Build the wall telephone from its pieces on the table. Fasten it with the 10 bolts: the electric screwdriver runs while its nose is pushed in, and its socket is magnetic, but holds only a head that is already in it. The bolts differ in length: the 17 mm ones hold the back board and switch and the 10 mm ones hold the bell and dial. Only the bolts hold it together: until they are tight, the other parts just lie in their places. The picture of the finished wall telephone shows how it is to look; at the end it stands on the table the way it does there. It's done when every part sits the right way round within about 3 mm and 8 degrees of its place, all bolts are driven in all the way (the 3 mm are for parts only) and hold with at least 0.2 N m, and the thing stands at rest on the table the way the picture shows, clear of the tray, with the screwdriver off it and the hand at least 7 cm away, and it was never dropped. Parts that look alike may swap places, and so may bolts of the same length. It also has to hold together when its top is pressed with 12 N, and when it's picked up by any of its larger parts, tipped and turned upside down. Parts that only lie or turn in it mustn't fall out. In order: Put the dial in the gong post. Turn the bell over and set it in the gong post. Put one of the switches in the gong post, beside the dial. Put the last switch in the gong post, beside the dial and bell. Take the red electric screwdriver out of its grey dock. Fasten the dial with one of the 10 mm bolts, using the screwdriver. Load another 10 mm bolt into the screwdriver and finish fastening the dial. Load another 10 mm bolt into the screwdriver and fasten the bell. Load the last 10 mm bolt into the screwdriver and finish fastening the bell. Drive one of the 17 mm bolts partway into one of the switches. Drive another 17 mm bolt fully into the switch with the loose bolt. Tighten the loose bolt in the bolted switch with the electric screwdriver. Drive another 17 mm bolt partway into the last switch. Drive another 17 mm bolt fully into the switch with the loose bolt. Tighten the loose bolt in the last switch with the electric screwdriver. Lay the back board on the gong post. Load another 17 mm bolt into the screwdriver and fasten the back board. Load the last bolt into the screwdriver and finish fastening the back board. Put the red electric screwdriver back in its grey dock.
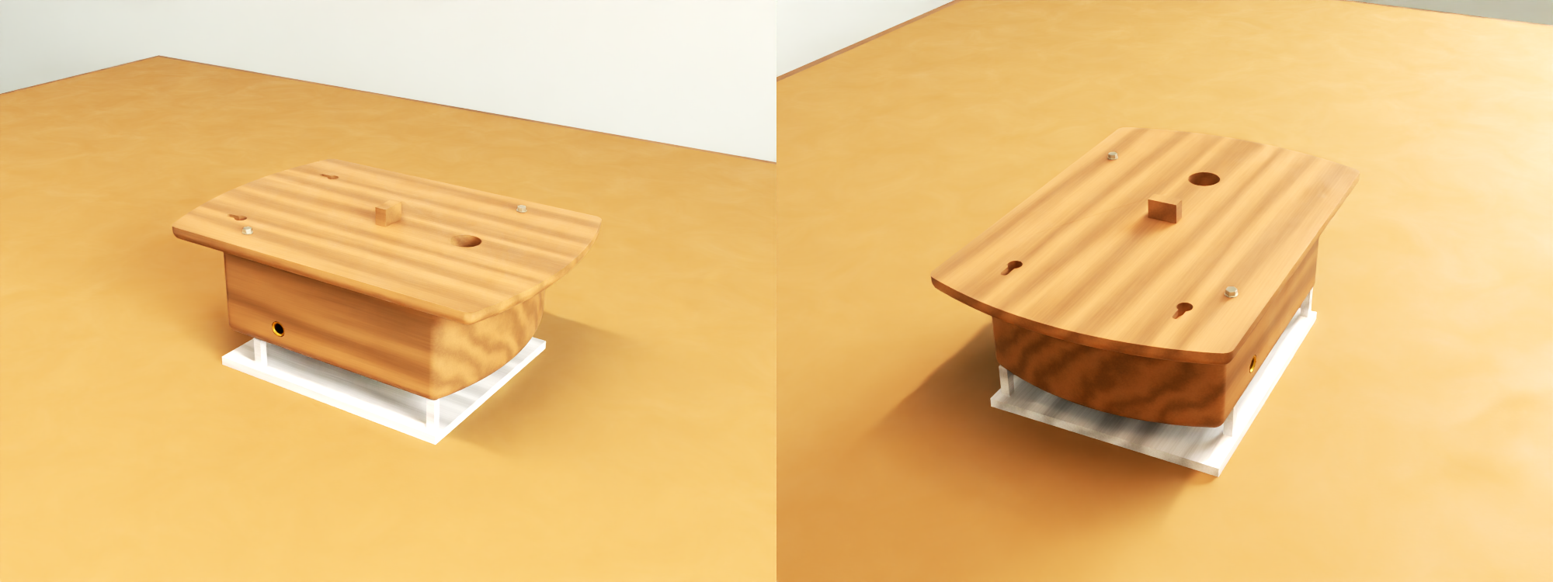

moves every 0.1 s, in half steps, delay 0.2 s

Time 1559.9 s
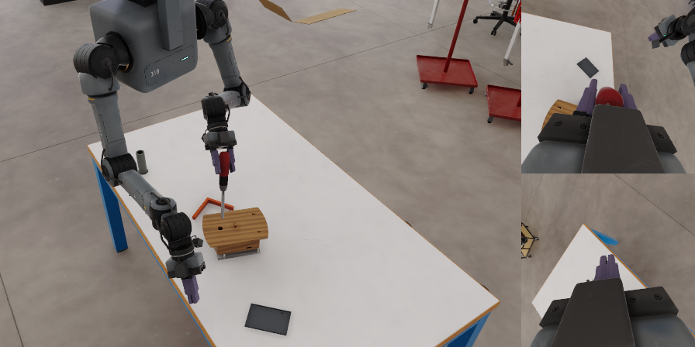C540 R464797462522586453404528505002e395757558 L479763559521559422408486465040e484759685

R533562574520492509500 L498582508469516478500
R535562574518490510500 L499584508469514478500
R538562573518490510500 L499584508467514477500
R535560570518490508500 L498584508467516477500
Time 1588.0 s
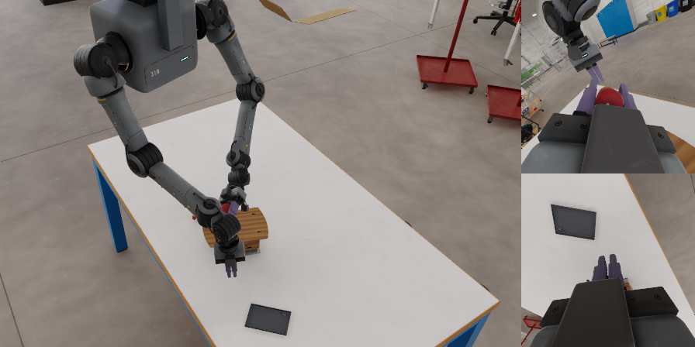C540 R486832512507600499401507490008e413755568 L477813557480507402424562520040e498754680

hold
hold
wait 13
R496494492 L500496500502496501500
R491488482496496501500 L499492502507494504500
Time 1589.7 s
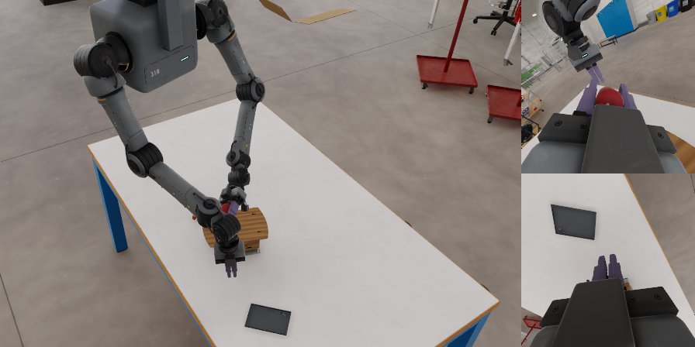C540 R486832512507600499401507490008e413755568 L477813557480507402424562520040e498754680

R486478466489492501500 L499488504513488511500
R482468450485490500500 L502484507519482514500
R474458437483486501500 L499478508524476518500
R468450429481484500500 L499474508529472522500
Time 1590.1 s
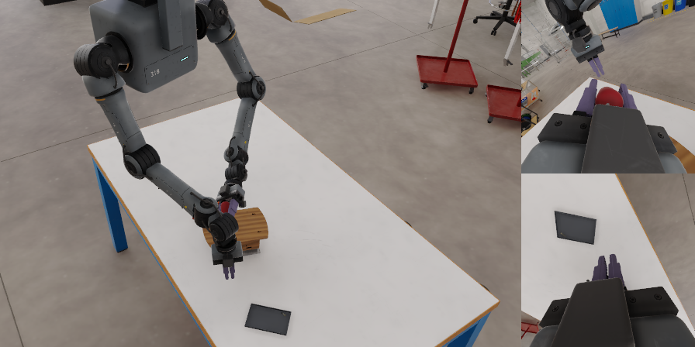C540 R483827505507599492401506484008e409756566 L477811558489516402418554518040e498754686

R469448425477484499500 L499472508531470522500e499498523
R469448425477484501500 L499474510531470522500
R471448426477482501500 L499474510531472522500
R469448425477482499500 L498476512533472523500
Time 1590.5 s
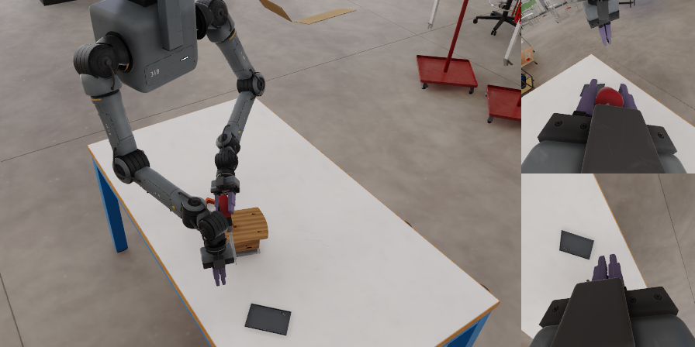C540 R476815489509597477404502471008e401756560 L477805560506539408407536509040e498753691

R467448426479484500500 L498476512533470523500
R469448427477484501500 L496478513531470522500
R469448427477482501500e460490468 L494482513531470522500
R469448427477482499500 L494488513533470523500
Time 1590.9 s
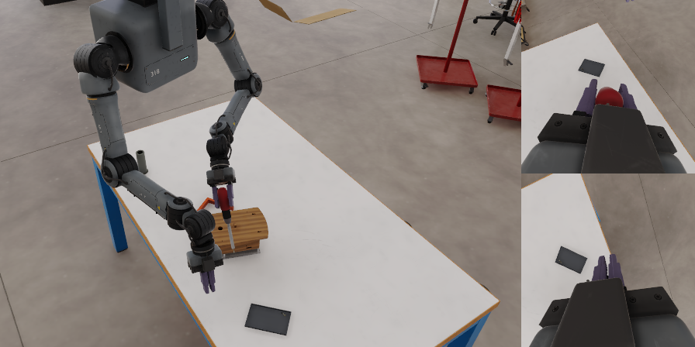C540 R469804473513591462409495459008e393755553 L477800564516563424402518494040e494755691

R467444426477484499500 L494498511531472522500
R468446429479484500500 L494510511527474519500
R472452437481484500500 L493518510520480515500
R476458444481486500500 L496520505513486511500
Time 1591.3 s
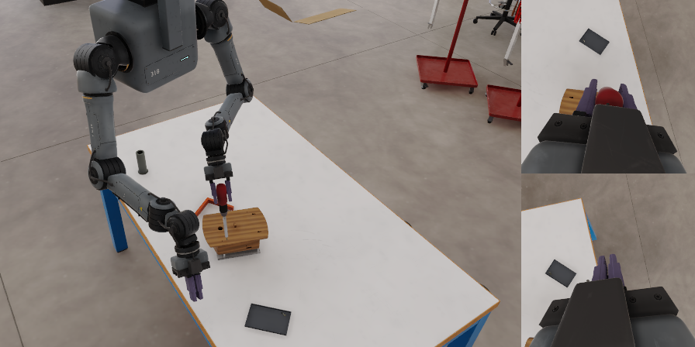C540 R462791457519584449415488449008e386752547 L475799567518582446403505476040e484759685

R482470459485490500500 L499520504508492507500
R489480474492494499500 L499518502
R495490488 L500510500502498501500
L502502501
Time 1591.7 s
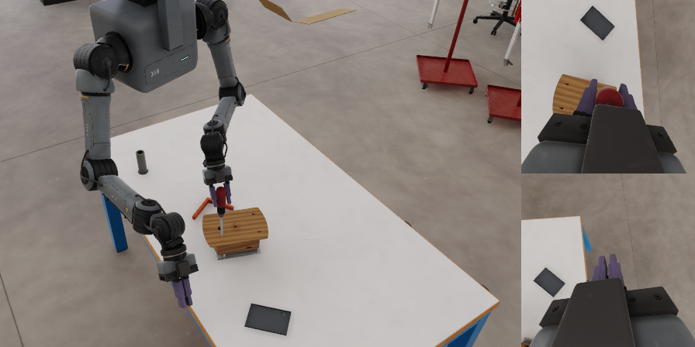C540 R458784447523578442420482443008e382751544 L475804567516587453405501469040e479761683

R501500498
hold
R500500500
hold
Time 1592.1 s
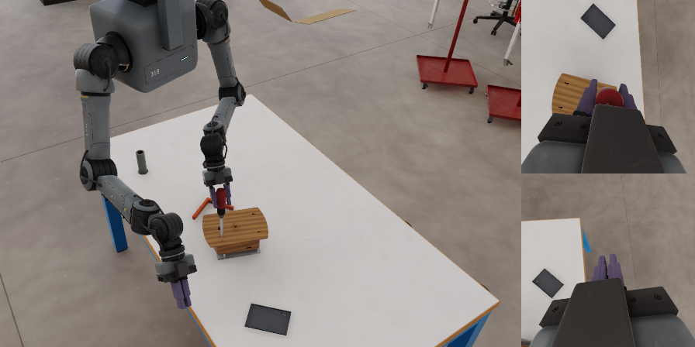C540 R458784447523578442420482443008e382750544 L475804567517587453405501469040e479761682

hold
hold
hold
hold
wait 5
